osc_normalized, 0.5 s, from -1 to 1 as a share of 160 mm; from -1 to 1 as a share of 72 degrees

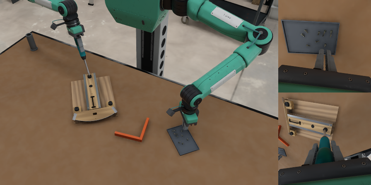R 408 -150 210, 16 30 -94, -48 -81 -34, 34. L 491 476 41, 1 0 -100, -76 -65 -1, 6. Base. Camera 1225 630 1034, -60 -33 -73, -47 88 0

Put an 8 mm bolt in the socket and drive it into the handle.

[-0.006, -0.004, 0.021, 0.000, 0.000, 0.000, 0.98, -0.003, 0.000, 0.002, 0.000, 0.000, 0.000, 0.85, 0.000, 0.000, 0.000]
